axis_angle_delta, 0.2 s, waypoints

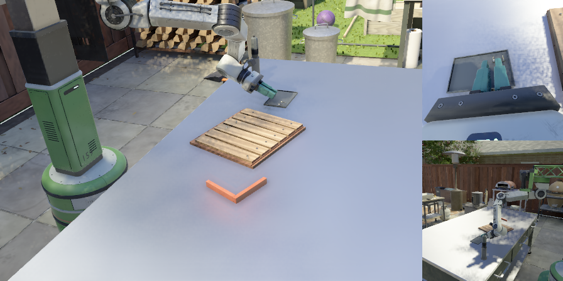R 747 344 798, 89 -1 -46, -1 -100 0, 13. Base. Camera 1344 -1214 1559, -44 75 -50, 89 45 -10

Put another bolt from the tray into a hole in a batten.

position: 2.3 -0.1 -0.4
base: 0.0 0.0 0.0
